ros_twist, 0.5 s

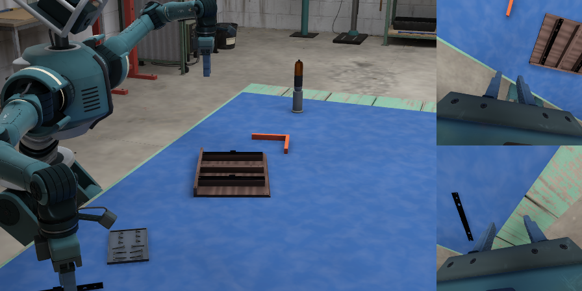R 356 -716 118, 1 0 -100, 57 -82 0, 60. L 373 328 257, 0 1 -100, 16 -99 -1, 32. Base. Camera 821 -1535 747, -20 91 -37, 98 21 -1

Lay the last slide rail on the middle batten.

right_twist: {linear: {x: 0.000, y: 0.000, z: 0.000}, angular: {x: 0.00, y: 0.00, z: 0.00}}
right_gripper: {position: 0.060}
left_twist: {linear: {x: 0.000, y: 0.000, z: 0.000}, angular: {x: 0.00, y: 0.00, z: 0.00}}
left_gripper: {position: 0.032}
cmd_vel: {linear: {x: 0.032, y: 0.119}, angular: {z: -0.110}}
